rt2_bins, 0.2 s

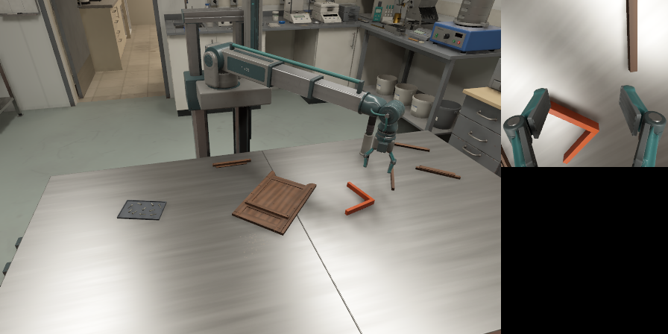R 708 476 85, -1 0 -100, 65 76 0, 76. Base. Camera 1616 -253 773, -81 20 -55, 24 97 0

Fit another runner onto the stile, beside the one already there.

0 127 132 121 128 129 142 54 128 128 128
